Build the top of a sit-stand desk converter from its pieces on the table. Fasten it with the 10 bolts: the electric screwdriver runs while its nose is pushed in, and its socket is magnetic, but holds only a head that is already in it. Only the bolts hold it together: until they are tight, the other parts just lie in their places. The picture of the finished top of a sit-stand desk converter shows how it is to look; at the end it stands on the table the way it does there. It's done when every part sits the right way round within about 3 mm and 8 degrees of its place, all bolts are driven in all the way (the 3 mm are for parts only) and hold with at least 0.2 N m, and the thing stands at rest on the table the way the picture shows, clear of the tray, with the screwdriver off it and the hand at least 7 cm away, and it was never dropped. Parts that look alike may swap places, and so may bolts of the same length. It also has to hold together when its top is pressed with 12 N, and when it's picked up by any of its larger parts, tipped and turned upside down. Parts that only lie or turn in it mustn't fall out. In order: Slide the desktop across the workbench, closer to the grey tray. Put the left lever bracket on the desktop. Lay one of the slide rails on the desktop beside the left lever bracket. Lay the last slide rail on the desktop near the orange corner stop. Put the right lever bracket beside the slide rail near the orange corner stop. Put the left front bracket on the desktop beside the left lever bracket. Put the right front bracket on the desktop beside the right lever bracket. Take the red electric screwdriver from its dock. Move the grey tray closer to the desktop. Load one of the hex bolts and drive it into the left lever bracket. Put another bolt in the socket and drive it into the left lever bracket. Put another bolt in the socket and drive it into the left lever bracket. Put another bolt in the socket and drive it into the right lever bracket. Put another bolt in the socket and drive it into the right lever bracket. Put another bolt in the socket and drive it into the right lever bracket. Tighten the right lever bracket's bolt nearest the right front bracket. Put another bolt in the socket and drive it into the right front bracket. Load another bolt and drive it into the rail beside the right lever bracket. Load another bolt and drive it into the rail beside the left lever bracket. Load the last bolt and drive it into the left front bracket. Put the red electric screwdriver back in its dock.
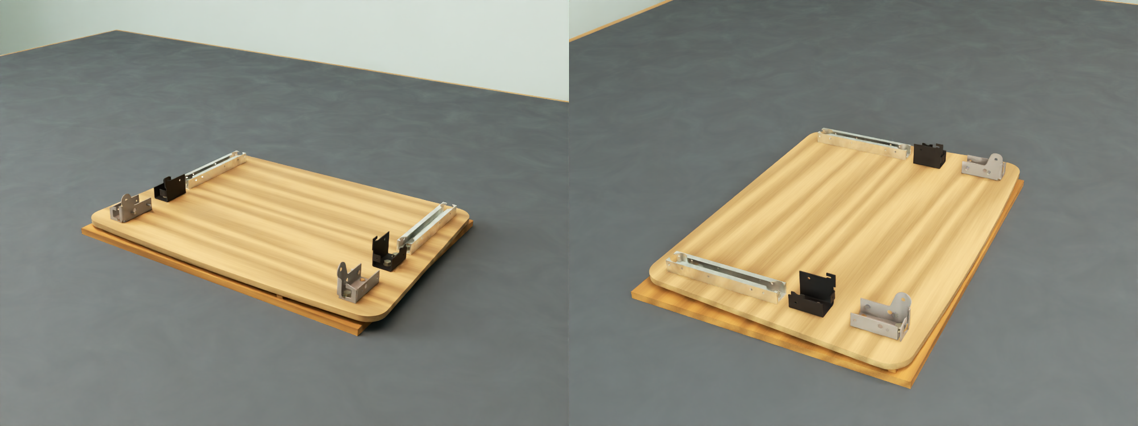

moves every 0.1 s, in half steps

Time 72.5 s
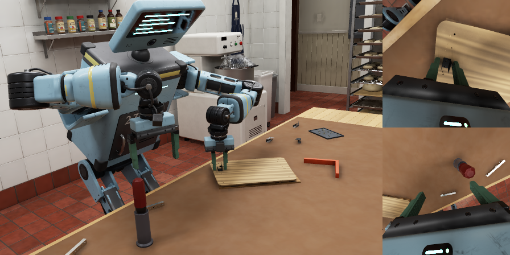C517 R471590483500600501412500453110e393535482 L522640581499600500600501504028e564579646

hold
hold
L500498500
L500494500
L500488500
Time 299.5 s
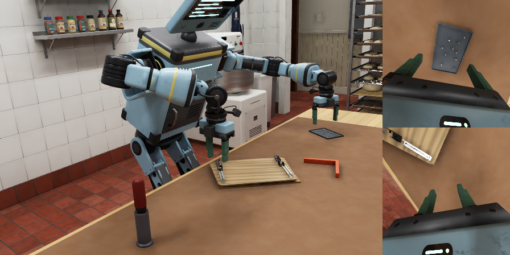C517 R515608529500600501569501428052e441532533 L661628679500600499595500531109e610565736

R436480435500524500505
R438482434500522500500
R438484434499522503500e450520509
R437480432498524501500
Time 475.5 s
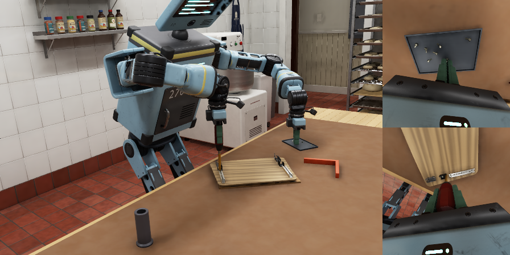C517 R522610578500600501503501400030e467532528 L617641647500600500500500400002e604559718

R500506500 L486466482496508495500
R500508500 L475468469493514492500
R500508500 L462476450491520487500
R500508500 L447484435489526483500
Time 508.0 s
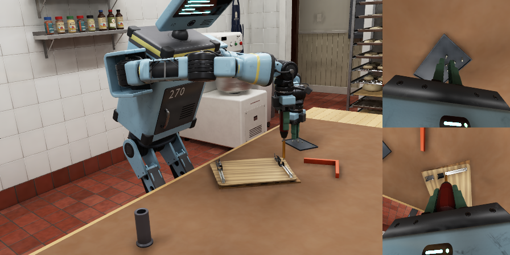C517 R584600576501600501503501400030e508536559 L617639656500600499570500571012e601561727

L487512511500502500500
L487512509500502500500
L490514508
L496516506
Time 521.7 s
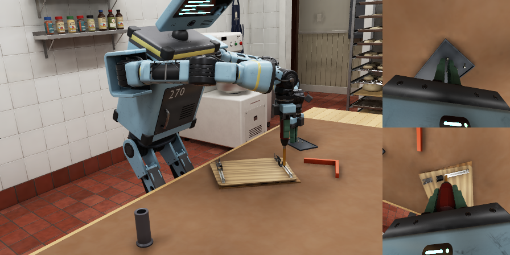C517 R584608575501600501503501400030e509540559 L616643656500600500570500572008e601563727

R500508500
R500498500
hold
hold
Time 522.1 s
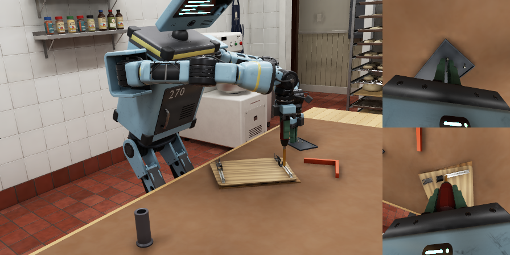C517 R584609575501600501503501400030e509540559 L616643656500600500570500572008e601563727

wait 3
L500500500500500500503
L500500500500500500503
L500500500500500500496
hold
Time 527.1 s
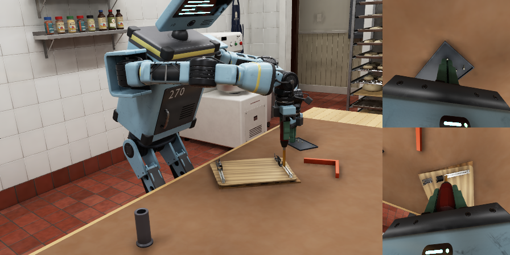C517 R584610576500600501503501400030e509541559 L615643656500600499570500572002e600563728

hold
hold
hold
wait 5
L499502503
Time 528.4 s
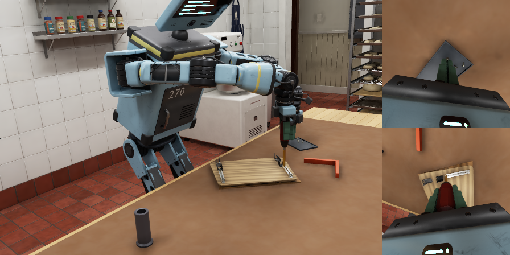C517 R584610576500600501503501400030e509542559 L614639656501600499572500569002e600561728

R500508500 L482468470495534491500
L471478453492554486500
R500508500 L463490442493568481500
L455494434494578479500e510506464
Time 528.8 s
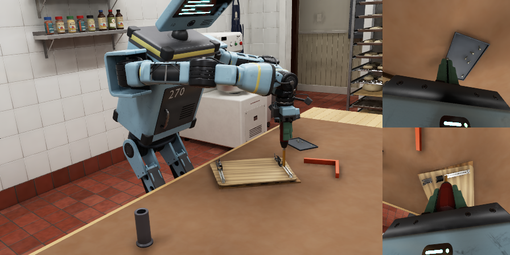C517 R584610576500600501503501400030e509542559 L607635645511599492595492531002e601562725

R502508499 L454494430495580476500
L456496431498578473500
L454496432499578470500
L454494430502578467500e510506438
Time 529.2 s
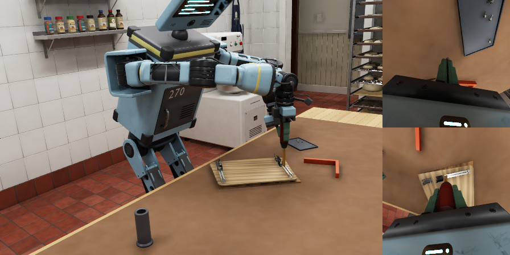C517 R584611576500600501503501400030e509542560 L598634632522596481594475479002e603564715

L453492428505578464500
R500508500 L454492430507576463500
L454492432511574462500
L454492430512572459500e498494411
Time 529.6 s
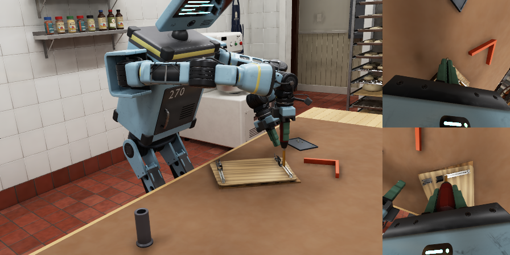C517 R584611576500600501503501400030e509542559 L588632616534589470556455430002e605565698

R502508499 L454492430515570456500
L456492429519568454500
L456494429521566453500
L456492429522564451500
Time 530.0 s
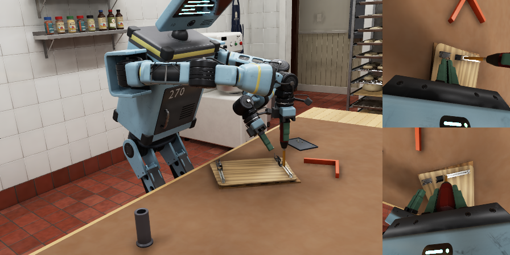C517 R584611576500600501503501400030e509542559 L576630598547578459487460409002e602562676

L456492431523562448500e464470396
L458496437524556450500
L460500440524550452500
L468510455520540462500
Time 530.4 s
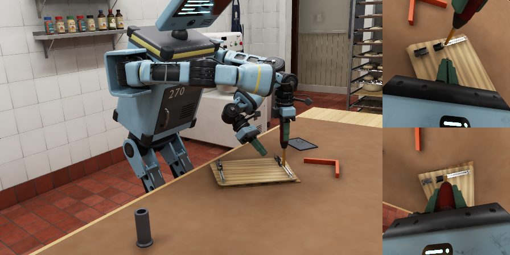C517 R584611576500600501503501400030e509542560 L568629586555568451445486418002e592557654

L475520469513528473500
R503508501 L487530483508514486500
L493538494
L497534499500502500500
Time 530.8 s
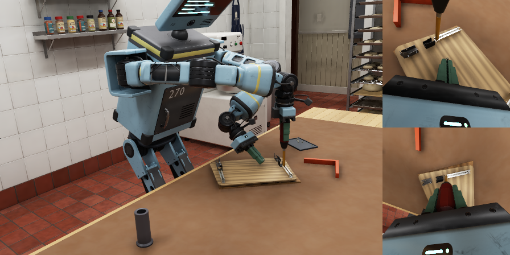C517 R584611576500600500503500400030e509542560 L564635582557564449433500425002e587560647

L502528499
L503520501
R500508500 L502514499
L501516502
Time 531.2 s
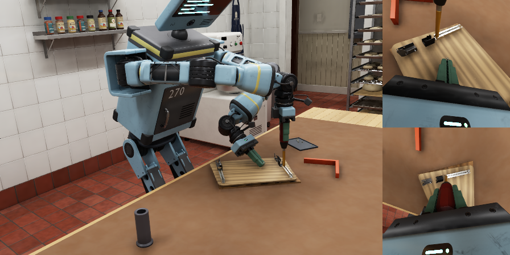C517 R584611576501600500503500400030e509542560 L564638581557563447433500426002e586562647

hold
hold
R504508499
hold
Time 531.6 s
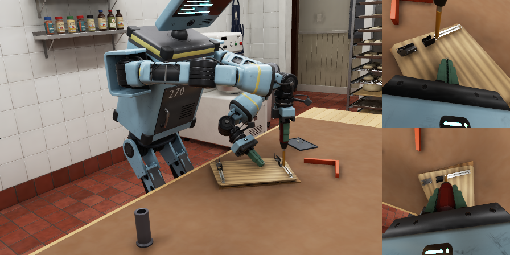C517 R584611576500600500503500400030e509542560 L564638581558562447433499426002e586562647

R503508501
hold
hold
hold
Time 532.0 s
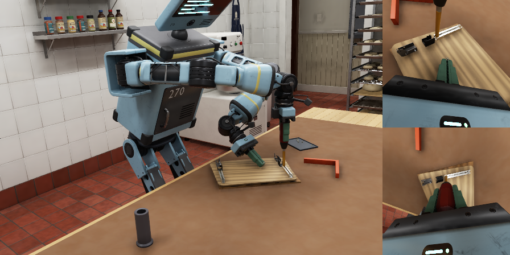C517 R584611576500600500504500400030e509542560 L564638581558562447433499426002e586562647

hold
hold
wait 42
R502506499
R502506499502498499500
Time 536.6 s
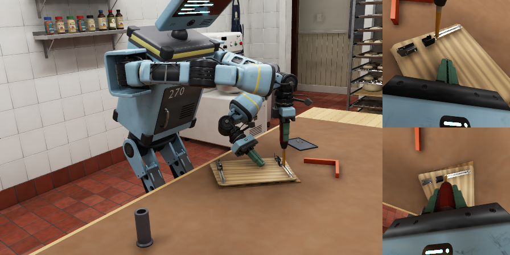C517 R584611576500600500504500400030e509542560 L564638581558562447433499426002e586562647

R502500499502496499500
R502490499500494500500
R502476499500494500500
R502456499502496499500 L501514502
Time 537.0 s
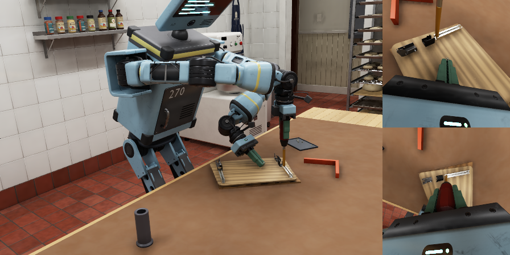C517 R584607576501600500507500400030e509541559 L564638581558563447433499426002e586562647

R490444502 L500506500
R477440507e481456479 L500494500
R460436513500502500500 L499478503500502500500
R444438517 L499462503493506494500
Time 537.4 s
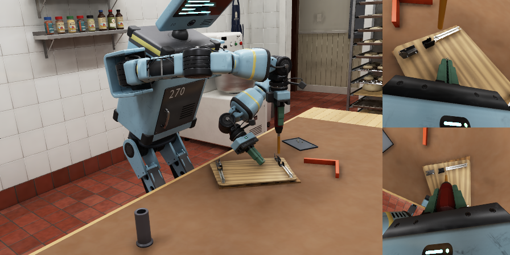C517 R577594578501600500507500400030e505532554 L564635582557563447432499427002e587560647

R433440521501504502500 L494460502485512489500e509478501
R431440522501504502500e457452467 L490464502476520483500
R439452519501504502500 L486470503470526477500e508516514
R447464518 L485470506464528473500e512544536
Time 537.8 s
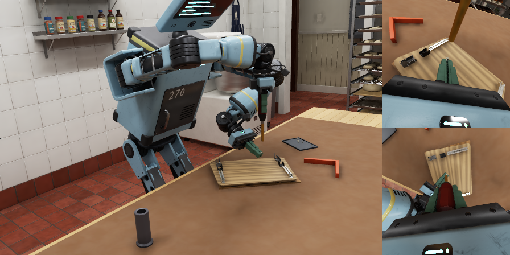C517 R563582582501600500504500400030e495522547 L562627582554542427420497439002e589559649

R465478514500502500500 L485472506464526473500e513556544
R479500506 L486482508469522475500e512558543
R492504501 L490484506476516481500e509540535
L493492505485510489500e505526524
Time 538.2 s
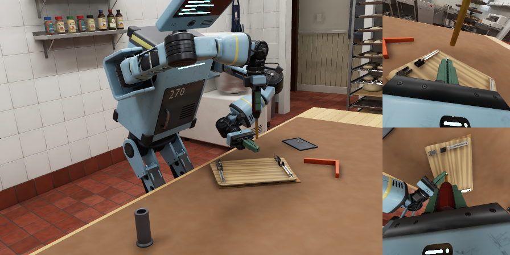C517 R559582583501600500503500400030e492520545 L559622584547518414412499452002e591570658

L496496501493506494500
hold
R500500500
hold
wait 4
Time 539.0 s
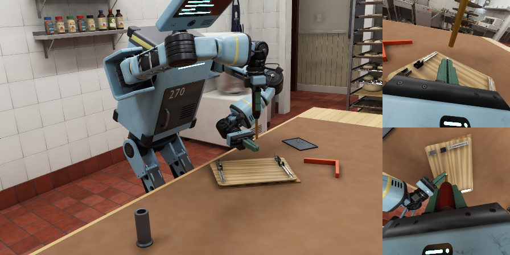C517 R559582583501600500503500400030e492520545 L559622584546516413411500454002e592571659

hold
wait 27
R500504500
R499510503
R498518501
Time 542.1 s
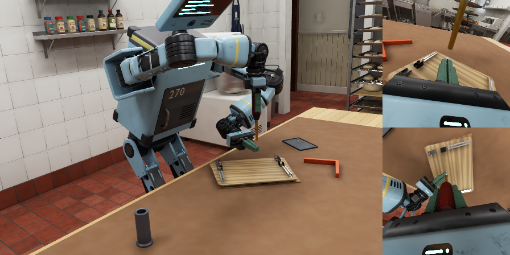C517 R559583583501600500503500400030e492520545 L559622584546516413411500454002e592571659

R498524501
R500524500
R502518499
R500512500
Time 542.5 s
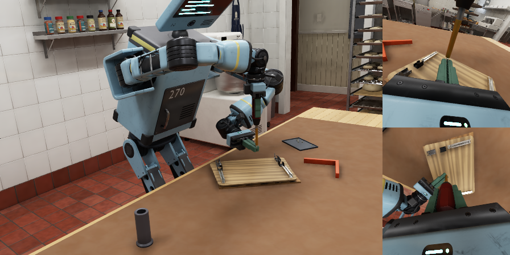C517 R559589583501600500503500400030e493523544 L559622584546516413411500454002e592571659

R500506500
R502502499500492500500
R501504497500480500500
R502502499500468500500
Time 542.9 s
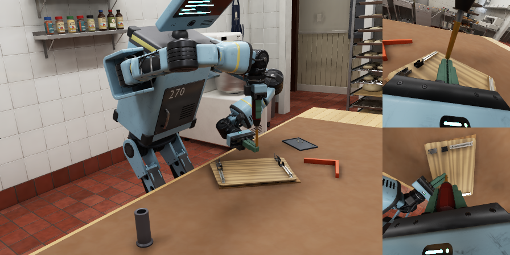C517 R559590583501600501514501401030e493524544 L559623584546516413411500454002e592571659

R501502502500460500500
R498502505499456498500
R498502505499456498500
R496500501500460500500
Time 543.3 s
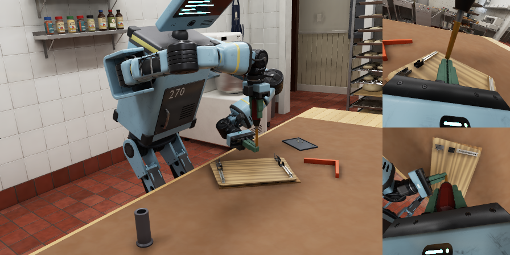C517 R559590584501600500545500411030e493526544 L559623584546516413411500454002e592571659

R497500499500468500500
R499500498500484500500
R502502499500500500500e501494502
R502502499500528500500
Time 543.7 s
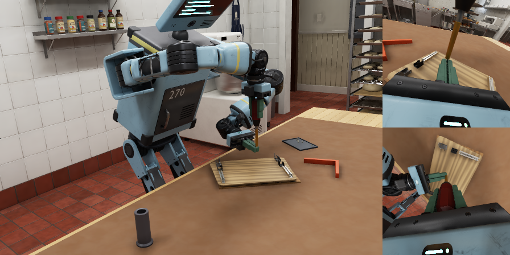C517 R559590584501600501551500414030e493526543 L559623584546516413411500454002e592571659

R500500500500558500500
R500500500500580500500
R500502500501590502500e500486504
R500502500503594501500
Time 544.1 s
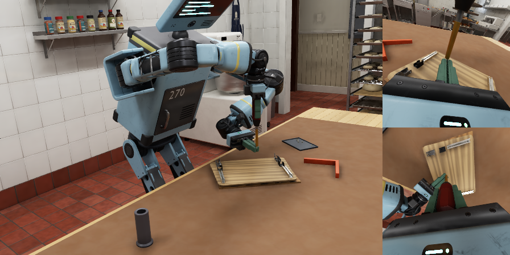C517 R559589583501600500501500400030e493524544 L559622584546516413411500454002e592571659

R500502500502594499500e500486504
R498502501500594500500
R498502501501594502500e500484506
R498506501503566501500 Le503508503
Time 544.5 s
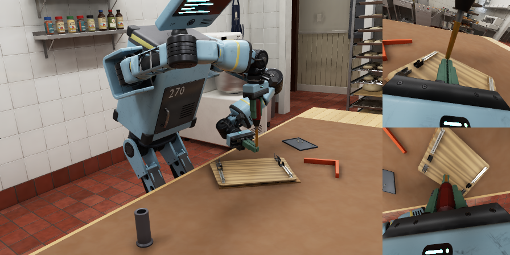C517 R559589583501600500430501429030e493521545 L559622584546516413411500454002e591570659

R502500499502528499500
hold
hold
hold
hold
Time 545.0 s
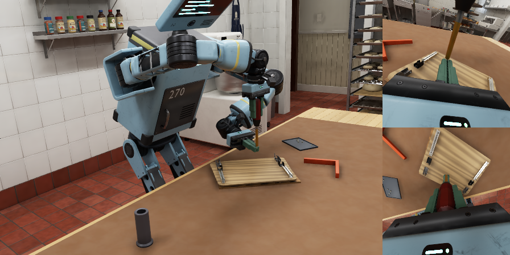C517 R559590583501600500426501433030e493521545 L559622584546516413411500453001e592571659

hold
hold
hold
hold
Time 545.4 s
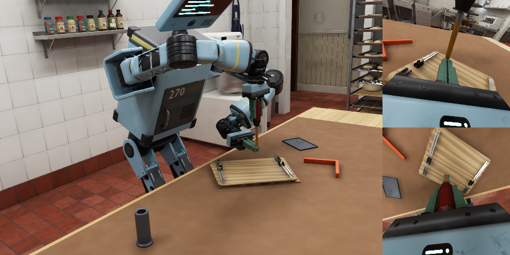C517 R559590583501600500426501433030e493521545 L559622584546516413411500453001e592571659

hold
R500500500500502500500
R500500500500512500500
R502502499502524499500e499492503
